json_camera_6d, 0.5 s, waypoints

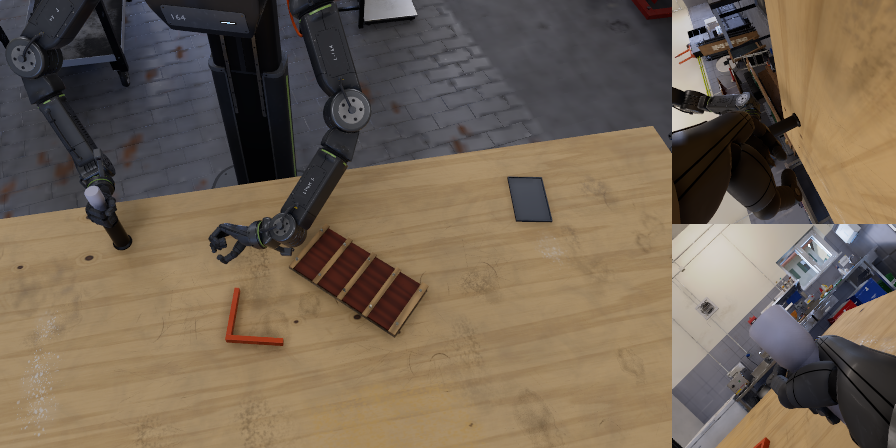R -501 -18 1254, 87 37 -32, -49 64 -59, 0, tips 29 53 86, 17 32 61, 5 32 61, -8 28 58, -18 25 56. L -286 75 1274, -73 68 4, 58 65 -49, 4, tips 15 -27 90, 15 -52 92, 5 -36 62, -9 -34 56, -18 -33 50. Base. Camera 1200, 1 -55 -84
{"right": {"position": [-0.501, -0.018, 1.254], "rotation": [0.011, -0.668, -0.744, -0.494, 0.643, -0.585], "gripper": 0.000, "thumb": [0.029, 0.053, 0.086], "index": [0.017, 0.032, 0.061], "middle": [0.005, 0.032, 0.061], "ring": [-0.008, 0.028, 0.058], "little": [-0.018, 0.025, 0.056]}, "left": {"position": [-0.286, 0.075, 1.274], "rotation": [0.363, 0.331, 0.871, 0.580, 0.651, -0.489], "gripper": 0.004, "thumb": [0.015, -0.027, 0.090], "index": [0.015, -0.052, 0.092], "middle": [0.005, -0.036, 0.062], "ring": [-0.009, -0.034, 0.056], "little": [-0.018, -0.033, 0.050]}, "base": [0.000, 0.000, 0.000]}

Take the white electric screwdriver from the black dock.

{"right": {"position": [-0.501, -0.018, 1.255], "rotation": [0.012, -0.663, -0.748, -0.498, 0.645, -0.580], "gripper": 0.000, "thumb": [0.028, 0.063, 0.079], "index": [0.018, 0.039, 0.045], "middle": [0.005, 0.037, 0.044], "ring": [-0.009, 0.036, 0.039], "little": [-0.018, 0.034, 0.036]}, "left": {"position": [-0.286, 0.075, 1.274], "rotation": [0.362, 0.331, 0.871, 0.580, 0.652, -0.489], "gripper": 0.005, "thumb": [0.015, -0.027, 0.090], "index": [0.015, -0.052, 0.092], "middle": [0.005, -0.036, 0.062], "ring": [-0.009, -0.034, 0.056], "little": [-0.018, -0.033, 0.050]}, "base": [0.000, 0.000, 0.000]}
